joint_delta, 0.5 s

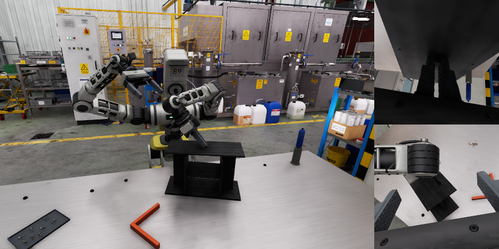R joints 135 60 -76 108 114 -74 -160, 392 -153 420, 62 57 -53, 68 -73 0, 110. L joints 129 -8 -118 63 108 -108 -55, 488 50 220, 20 59 -78, -94 34 1, 7. Torso joints 230. Base. Camera 1197 -186 570, -92 21 -34, 22 97 1

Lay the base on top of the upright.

R500501500502500501500500 L498489485499503507503493 B500500500
